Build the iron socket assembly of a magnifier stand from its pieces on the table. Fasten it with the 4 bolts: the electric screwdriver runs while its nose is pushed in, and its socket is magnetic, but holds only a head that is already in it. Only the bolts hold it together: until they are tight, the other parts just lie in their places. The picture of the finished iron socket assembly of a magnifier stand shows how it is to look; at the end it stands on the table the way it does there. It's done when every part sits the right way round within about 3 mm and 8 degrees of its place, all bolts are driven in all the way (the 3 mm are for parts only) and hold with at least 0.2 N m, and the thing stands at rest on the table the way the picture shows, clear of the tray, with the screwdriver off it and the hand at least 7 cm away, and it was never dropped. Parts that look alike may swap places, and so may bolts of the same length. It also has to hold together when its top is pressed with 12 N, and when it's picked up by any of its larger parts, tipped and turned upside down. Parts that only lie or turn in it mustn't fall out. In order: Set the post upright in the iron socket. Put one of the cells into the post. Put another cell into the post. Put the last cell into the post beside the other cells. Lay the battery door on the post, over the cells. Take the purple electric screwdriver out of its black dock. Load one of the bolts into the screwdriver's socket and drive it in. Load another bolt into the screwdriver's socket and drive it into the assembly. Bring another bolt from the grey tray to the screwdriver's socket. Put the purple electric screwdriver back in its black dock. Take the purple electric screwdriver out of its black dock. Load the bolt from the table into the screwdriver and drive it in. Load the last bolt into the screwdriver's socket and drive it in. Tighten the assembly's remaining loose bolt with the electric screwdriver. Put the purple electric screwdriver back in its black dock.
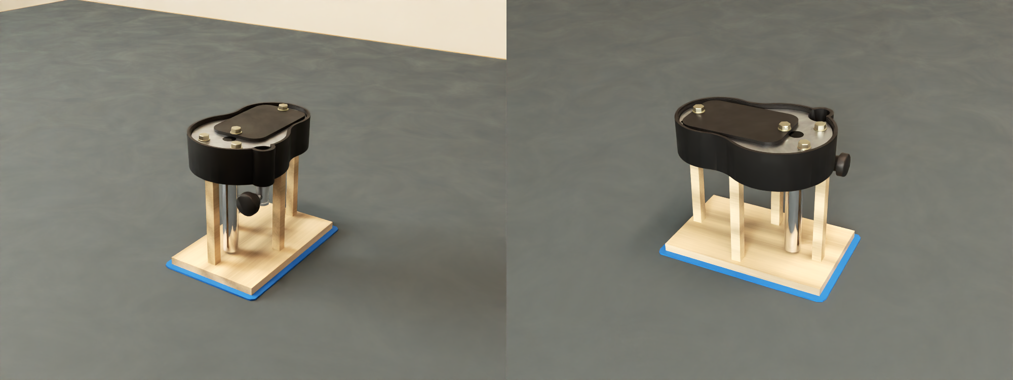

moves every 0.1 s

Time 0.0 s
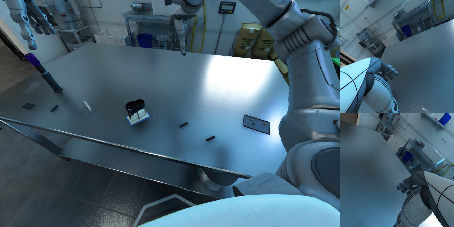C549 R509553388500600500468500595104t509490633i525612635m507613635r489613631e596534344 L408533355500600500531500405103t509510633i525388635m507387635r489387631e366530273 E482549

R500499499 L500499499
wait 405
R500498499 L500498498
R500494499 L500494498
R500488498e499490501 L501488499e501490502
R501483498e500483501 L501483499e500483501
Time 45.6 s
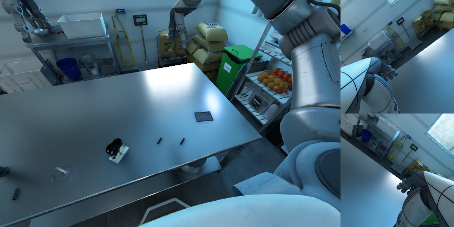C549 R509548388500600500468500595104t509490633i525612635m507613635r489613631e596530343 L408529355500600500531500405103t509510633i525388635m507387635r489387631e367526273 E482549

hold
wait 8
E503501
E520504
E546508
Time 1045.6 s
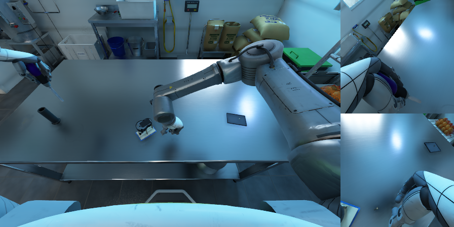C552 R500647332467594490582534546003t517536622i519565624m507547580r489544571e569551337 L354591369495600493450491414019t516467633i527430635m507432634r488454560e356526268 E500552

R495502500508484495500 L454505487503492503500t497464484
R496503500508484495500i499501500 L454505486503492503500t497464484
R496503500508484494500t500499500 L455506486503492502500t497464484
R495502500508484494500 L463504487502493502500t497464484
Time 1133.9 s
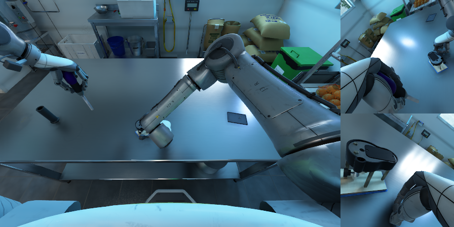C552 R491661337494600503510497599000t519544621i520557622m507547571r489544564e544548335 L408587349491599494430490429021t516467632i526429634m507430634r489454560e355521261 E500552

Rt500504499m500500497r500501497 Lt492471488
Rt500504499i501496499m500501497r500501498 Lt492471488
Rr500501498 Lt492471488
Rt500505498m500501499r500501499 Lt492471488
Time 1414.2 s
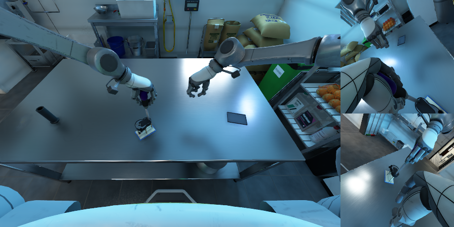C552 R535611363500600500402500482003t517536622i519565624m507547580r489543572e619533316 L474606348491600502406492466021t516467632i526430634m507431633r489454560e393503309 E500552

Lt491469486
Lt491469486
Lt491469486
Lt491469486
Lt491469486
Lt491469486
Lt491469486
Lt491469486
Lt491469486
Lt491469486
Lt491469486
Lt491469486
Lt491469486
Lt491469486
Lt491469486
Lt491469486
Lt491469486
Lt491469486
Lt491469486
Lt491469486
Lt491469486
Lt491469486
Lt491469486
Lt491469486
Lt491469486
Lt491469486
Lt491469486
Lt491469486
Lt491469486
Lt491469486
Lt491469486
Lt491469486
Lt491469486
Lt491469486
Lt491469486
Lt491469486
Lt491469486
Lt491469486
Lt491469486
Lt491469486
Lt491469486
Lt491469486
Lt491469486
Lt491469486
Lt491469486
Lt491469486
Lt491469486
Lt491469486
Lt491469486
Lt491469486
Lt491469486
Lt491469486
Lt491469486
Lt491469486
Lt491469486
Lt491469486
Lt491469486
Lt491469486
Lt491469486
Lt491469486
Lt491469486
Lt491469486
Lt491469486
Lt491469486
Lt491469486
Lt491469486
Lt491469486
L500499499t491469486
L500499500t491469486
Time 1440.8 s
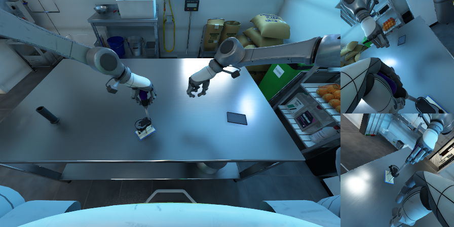C552 R535611363500600500402500482003t517536622i519565624m507547580r489543572e619533317 L474606349491600501406492466021t516467632i526430634m507431633r489454560e392504309 E500552

Lt491469486
L500502499t491469486
L500503499t491469486i498514495
Lt491469486
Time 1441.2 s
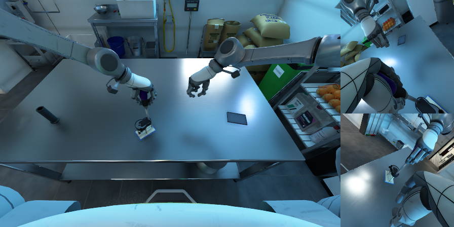C552 R535611363500600500402500482003t517536622i519565624m507547580r489543572e619533317 L474607349491600501406492466021t516467632i526430634m507431633r489454560e392504309 E500552

Lt491469486
L500503499t491469486
Lt491469486
Lt491469487
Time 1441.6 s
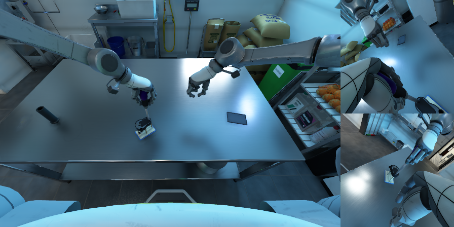C552 R535611363500600500402500482003t517536622i519565624m507547580r489543572e619533317 L474607349491600501406492466021t516467632i526430633m507431633r489454560e392504310 E500552

Lt491469487
L500503498t491469487
Lt491469487
L500501499t491469487
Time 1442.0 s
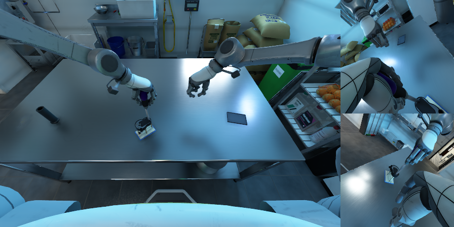C552 R535611363500600500402500482003t517536622i519565624m507547580r489543572e619533317 L474607349491600501406492466021t516467632i526430633m507431633r489454560e392504310 E500552

L500500499t491469487
L500499499t491469486
L500498499t491469486
L500498498t491469486
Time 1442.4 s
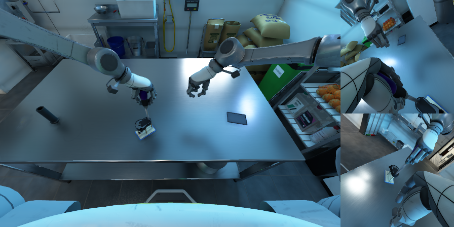C552 R535611363500600500402500482003t517536622i519565624m507547580r489543572e619533317 L474606349491600501406492466021t516467632i526430633m507431633r489454560e392504309 E500552

L500499498t491469486
Lt491469486
Lt491469486
Lt491469486
L500499499t491469486
Lt491469486
Lt491469486
Lt491469486
Lt491469486
Lt491469486
Lt491469486
Lt491469486
Lt491469486
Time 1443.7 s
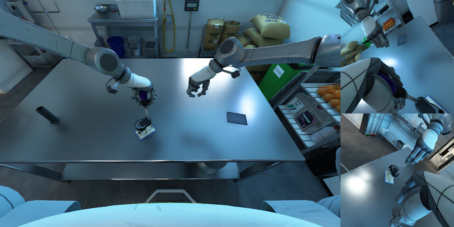C552 R535611363500600500402500482003t517536622i519565624m507547580r489543572e619533316 L474606349491600501406492466021t516467632i526430633m507431633r489454560e392504309 E500552

Lt491469486
Lt491469486
Lt491469486
Lt491469486
Lt491469486
Lt491469486
Lt491469486
Lt491469486
Lt491469486
Lt491469486
Lt491469486
Lt491469486
Lt491469486
Lt491469486
Lt491469486
Lt491469486
Lt491469486
Lt491469486
Lt491469486
Lt491469486
Lt491469486
Lt491469486
Lt491469486
Lt491469486
Lt491469486
Lt491469486
Lt491469486
Lt491469486
Lt491469486
Lt491469486
Lt491469486
Lt491469486
Lt491469486
Lt491469486
Lt491469486
Lt491469486
Lt491469486
Lt491469486
Lt491469486
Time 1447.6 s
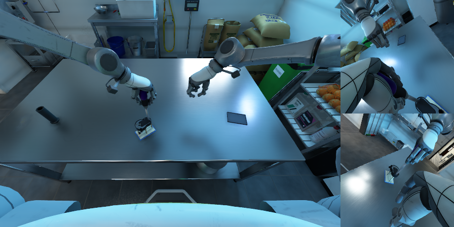C552 R535611363500600500402500482003t517536622i519565624m507547580r489543572e619533316 L474606349491600501406492466021t516467632i526430633m507431633r489454560e392504309 E500552

Lt491469486
Lt491469486
Lt491469486
Lt491469486
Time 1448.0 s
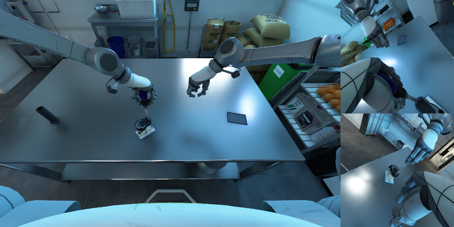C552 R535611363500600500402500482003t517536622i519565624m507547580r489543572e619533316 L474606349491600501406492466021t516467632i526430633m507431633r489454560e392504309 E500552

Lt491469486
Lt491469486
Lt491469486
Lt491469486
Lt491469486
Lt491469486
Lt491469486
Lt491469486
Lt491469486
Lt491469486
Lt491469486
Lt491469486
Lt491469486
Lt491469486
Lt491469486
Lt491469486
Lt491469486
Lt491469486
Lt491469486
Lt491469486
Lt491469486
Lt491469486
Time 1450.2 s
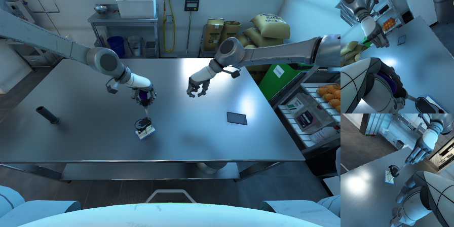C552 R535611363500600500402500482003t517536622i519565624m507547580r489543572e619533316 L474606349491600501406492466021t516467632i526430633m507431633r489454560e392504309 E500552

Lt491469486
Lt491469486
Lt491469486
Lt491469486
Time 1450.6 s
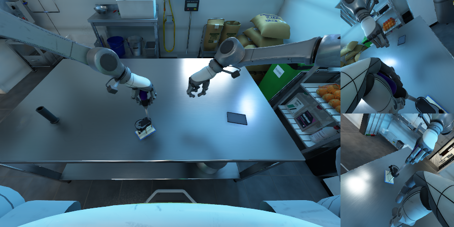C552 R535611363500600500402500482003t517536622i519565624m507547580r489543572e619533316 L474606349491600501406492466021t516467632i526430633m507431633r489454560e392504309 E500552

Lt491469486
Lt491469486i497515495
Lt491469486
Lt491469486
Lt491469486
Lt491469486
Lt491469486
Lt491469486
Lt491469486
Lt491469486
Lt491469486
Lt491469486
Lt491469486
Lt491469486
Lt491469486
Lt491469486
Lt491469486
Lt491469486
Lt491469486
Lt491469486
Lt491469486
Lt491469486
Lt491469486
Lt491469486
Lt491469486
Lt491469486
Lt491469486
Lt491469486
Lt491469486
Lt491469486
Lt491469486
L500500499t491469486
L500502499t491469486
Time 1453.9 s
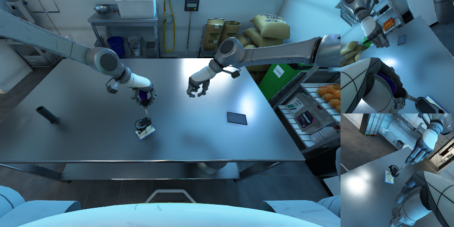C552 R535611363500600500402500482003t517536622i519565624m507547580r489543572e619533317 L474607349491600501406492466021t516467632i526430634m507431633r489454560e392504309 E500552

L500503499t491469486
L500504499t491469486
L500505499t491469486
Lt491469486
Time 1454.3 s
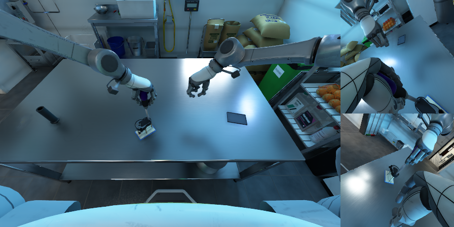C552 R535611363500600500402500482003t517536622i519565624m507547580r489543572e619533317 L474608349491600501406492466021t516467632i526430634m507431633r489454560e392505310 E500552

L499503499t491469486
L499503499t491469486
Lt491469486
L500503499t491469486
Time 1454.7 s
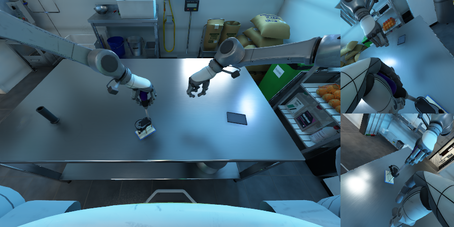C552 R535611363500600500402500482003t517536622i519565624m507547580r489543572e619533317 L474608349491600501406492466021t516467632i526430634m507431633r489454560e392505310 E500552

Lt491469486
Lt491469486
Lt491469486
Lt491469486
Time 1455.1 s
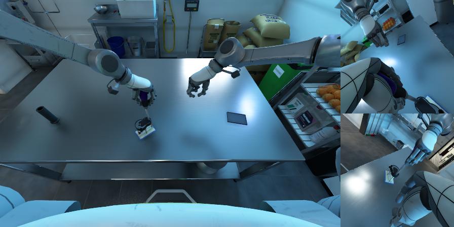C552 R535611363500600500402500482003t517536622i519565624m507547580r489543572e619533317 L474608349491600501406492466021t516467632i526430634m507431633r489454560e392505310 E500552

Lt491469486
Lt491469486
L500503498t491469486
Lt491469486
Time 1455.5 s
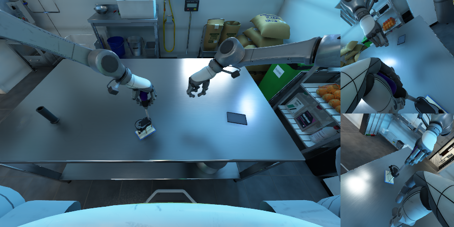C552 R535611363500600500402500482003t517536622i519565624m507547580r489543572e619533317 L474608349491600501406492466021t516467632i526430634m507431633r489454560e392505310 E500552

Lt491469486
L499503499t491469486
Lt491469486
L500503498t491469486
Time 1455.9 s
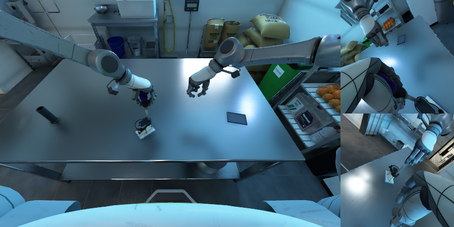C552 R535611363500600500402500482003t517536622i519565624m507547580r489543572e619533317 L474608349491600501407492465021t516467632i525430634m507431633r489454560e392505310 E500552

Lt491469486
L500503499t491469486
Lt491469486i498514495
Lt491468486
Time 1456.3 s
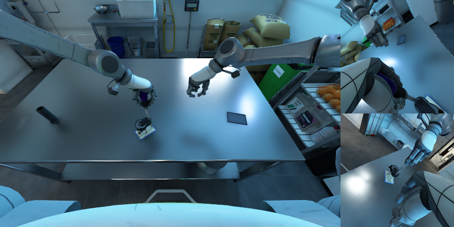C552 R535611363500600500402500482003t517536622i519565624m507547580r489543572e619533317 L474608349491600501406492466021t516468632i525430633m507431633r489454560e392505310 E500552

Lt491468486
Lt491469487
Lt491469487
Lt491469487
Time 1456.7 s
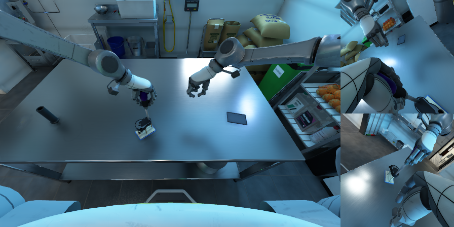C552 R535611363500600500402500482003t517536622i519565624m507547580r489543572e619533317 L474608349491600501406492466021t516468632i526430633m507431633r489454560e392505310 E500552

Lt491468486
Lt491468486
Lt491468487
Lt491469487
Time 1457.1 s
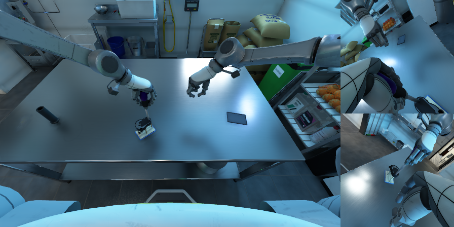C552 R535611363500600500402500482003t517536622i519565624m507547580r489543572e619533317 L474608349491600501406492466021t516468632i526430633m507431633r489454560e392505310 E500552

Lt491469487
Lt491468486
Lt491468486
Lt491468486
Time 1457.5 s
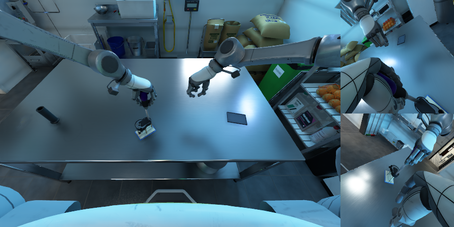C552 R535611363500600500402500482003t517536622i519565624m507547580r489543572e619533317 L474608349491600501406492466021t516468632i526430633m507431633r489454560e392505310 E500552

Lt491468486
Lt491468486
Lt491468486
Lt491468486
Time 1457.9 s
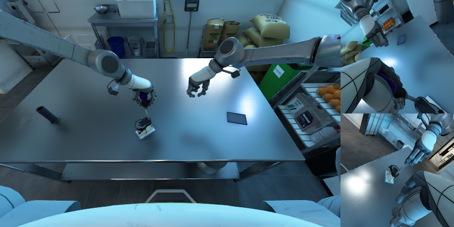C552 R535611363500600500402500482003t517536622i519565624m507547580r489543572e619533317 L474608349491600501406492466021t516468632i526430633m507431633r489454560e392505310 E500552

Lt491468486
Lt491468486
Lt491468486
Lt491468486
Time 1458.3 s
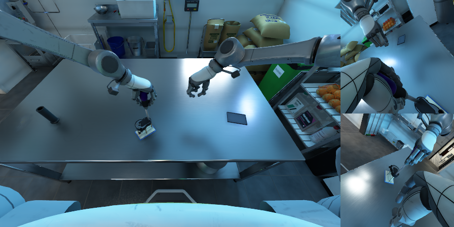C552 R535611363500600500402500482003t517536622i519565624m507547580r489543572e619533317 L474608349491600501406492466021t516468632i526430633m507431633r489454560e392505310 E500552

Lt491468486
Lt491468486
Lt491468486
Lt491468486
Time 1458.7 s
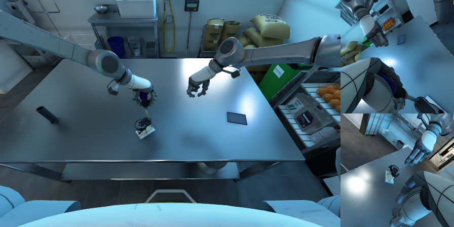C552 R535611363500600500402500482003t517536622i519565624m507547580r489543572e619533317 L474608349491600501406492466021t516468632i526430633m507431633r489454560e392505310 E500552

Lt491468486
Lt491468486
Lt491468486
Lt491468486
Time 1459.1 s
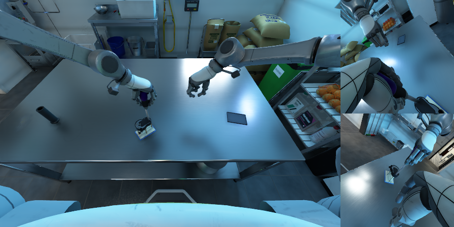C552 R535611363500600500402500482003t517536622i519565624m507547580r489543572e619533317 L474608349491600501406492466021t516468632i526430633m507431633r489454560e392505310 E500552

Lt491468486i498514496
Lt491468486
Lt491468486
Lt491468486
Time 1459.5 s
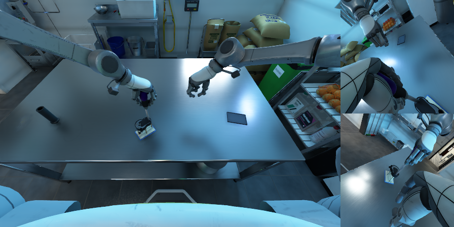C552 R535611363500600500402500482003t517536622i519565624m507547580r489543572e619533317 L474608349491600501406492466021t516468632i526430634m507431633r489454560e392505310 E500552

Lt491468486
Lt491468486
Lt491468486
Lt491468486
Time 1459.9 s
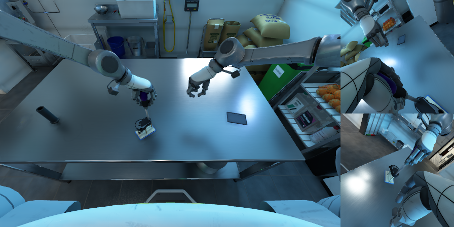C552 R535611363500600500402500482003t517536622i519565624m507547580r489543572e619533317 L474608349491600501406492466021t516468632i526430634m507431633r489454560e392505310 E500552

Lt491468486
Lt491468486
Lt491468486
Lt491468486
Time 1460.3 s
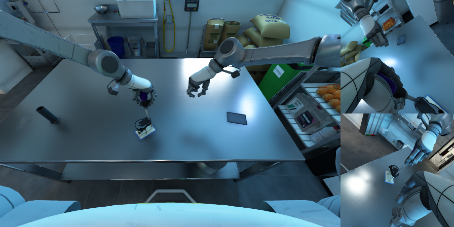C552 R535611363500600500402500482003t517536622i519565624m507547580r489543572e619533317 L474608349491600501406492466021t516468632i526430634m507431633r489454560e392505310 E500552

Lt491468486
Lt491468486
Lt491468486
Lt491468486
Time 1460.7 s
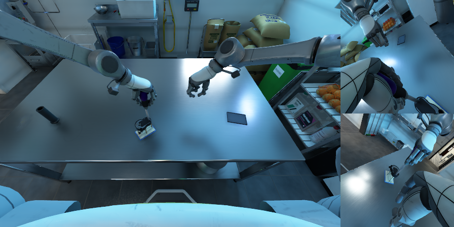C552 R535611363500600500402500482003t517536622i519565624m507547580r489543572e619533317 L474608349491600501406492466021t516468632i526430634m507431633r489454560e392505310 E500552

Lt491468486
Lt491468486
Lt491468486
Lt491469486
Lt491469486
L500501498t491468486
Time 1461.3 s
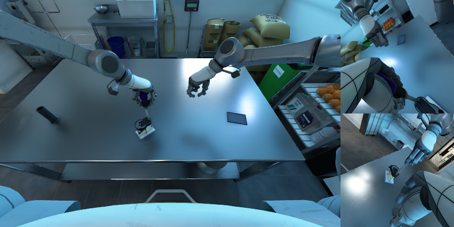C552 R535611363500600500402500482003t517536622i519565624m507547580r489543572e619533317 L474608349491600501406492466021t516468632i526430634m507431633r489454560e392505310 E500552

L499497498t491468486
L499491499t491468486e495503497
L500484499t491469486
L500478498t493464485i497520494m499516495
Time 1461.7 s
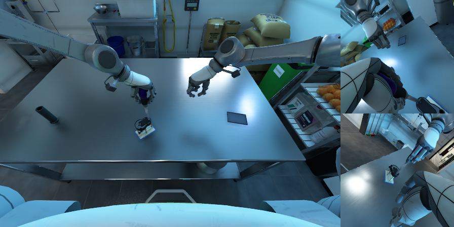C552 R535610363500600500402500482003t517536622i519565624m507547580r489543572e619533316 L474603349491600501406492466021t516468632i526430634m507431633r489454560e391504308 E500552

L500480498t493464485
L501487498t493464484
L500493499t493463484
Lt493462483
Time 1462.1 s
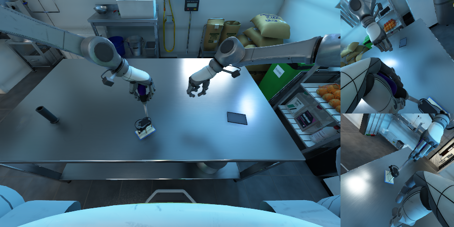C552 R535610363500600500402500482003t517536622i519565624m507547580r489543572e619533316 L474599349491600501406492466020t516468632i526431635m507432634r489454560e390501306 E500552

L500499500t493462483
Lt493462483
Lt493462483
Lt493462483
Lt493463483
Lt493463483m499515493
Lt493463483
Lt493463483
Lt493463483
Lt493463483
Lt493463483
Lt493463483
Lt493463483
Lt493463483
Lt493463483
Lt493463483
Lt493463483i496519492
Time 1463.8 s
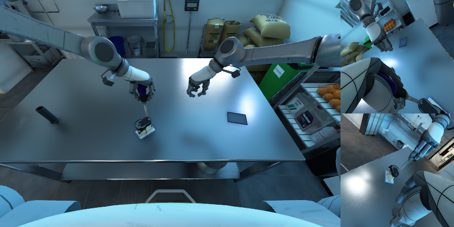C552 R535610363500600500402500482003t517536622i519565624m507547580r489543572e619533316 L474599349491600501406492466020t516468632i526431635m507432634r489454560e390501306 E500552

Lt493463483
Lt493463483
Lt493463484i497519493
Lt493463484
Lt493463484
Lt493463483
Lt493463483
Lt493463484
Lt493463484
Lt493463484
Lt493463484
Lt493463484
Lt493463484
Lt493463484
Lt493463484
Lt493463484
Lt493463484
Lt493463484
Lt493463484
Lt493463484
Lt493463484
Lt493463484
Lt493463484
Lt493463484
Lt493463484
Lt493463484
Lt493463484
Lt493463484
Lt493463484
Lt493463484
Lt493463484
Lt493463484
Lt493463484
Lt493463484
Lt493463484
Lt493463484
Lt493463484
Lt493463484
Lt493463484
Lt493463484
Lt493463484
Lt493463484
Lt493463484
Lt493463484
Lt493463484
Lt493463484
Lt493463484
Lt493463484
Lt493463484
Lt493463484
Lt493463484
Lt493463484
Lt493463484
Lt493463484
